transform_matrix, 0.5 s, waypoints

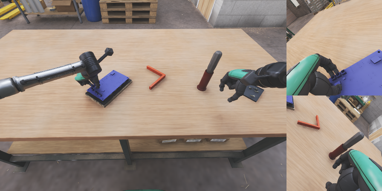R 470 -330 133, 0 0 -100, 99 17 0, 23, tips 15 20 125, 15 73 125, 6 43 74, -10 41 66, -21 39 59. L 611 224 53, 11 -8 -99, -60 -80 0, 25, tips 15 -26 124, 23 -66 125, 6 -66 125, -10 -43 56, -22 -42 51. Base. Head -1 42. Camera 143 -2 519, 64 -2 -76, -2 -100 0
right matrix: -0.171 0.985 -0.003 0.470 0.985 0.171 -0.001 -0.330 -0.001 -0.003 -1.000 0.133; gripper: 0.023; thumb: 0.015 0.020 0.125; index: 0.015 0.073 0.125; middle: 0.006 0.043 0.074; ring: -0.010 0.041 0.066; little: -0.021 0.039 0.059
left matrix: 0.796 -0.596 0.107 0.611 -0.590 -0.803 -0.079 0.224 0.133 0.000 -0.991 0.053; gripper: 0.025; thumb: 0.015 -0.026 0.124; index: 0.023 -0.066 0.125; middle: 0.006 -0.066 0.125; ring: -0.010 -0.043 0.056; little: -0.022 -0.042 0.051
base: 0.000 0.000 0.000
head: -0.024 0.732

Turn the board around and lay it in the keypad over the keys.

right matrix: -0.171 0.985 -0.003 0.470 0.985 0.171 -0.001 -0.330 -0.001 -0.003 -1.000 0.134; little: -0.022 0.040 0.058
left matrix: 0.793 -0.600 0.107 0.611 -0.594 -0.800 -0.080 0.225 0.133 0.000 -0.991 0.052; gripper: 0.010; thumb: 0.015 -0.037 0.122; index: 0.022 -0.060 0.124; middle: 0.006 -0.061 0.124
